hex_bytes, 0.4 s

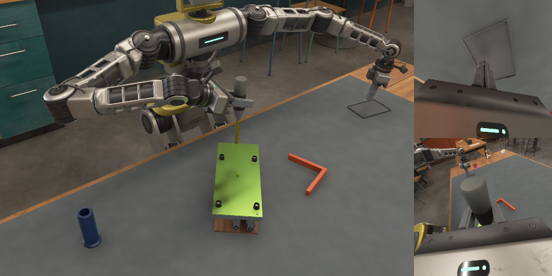R 106 503 873, 86 34 38, 41 0 -91, 33. L 670 742 1319, -13 99 1, -19 -1 -98, 2. Base. Camera 785, 0 59 81, 100 -1 0

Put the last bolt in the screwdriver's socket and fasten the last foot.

70370853386E80B7F2CA5539B217C76C26C7BA5FFF800800800
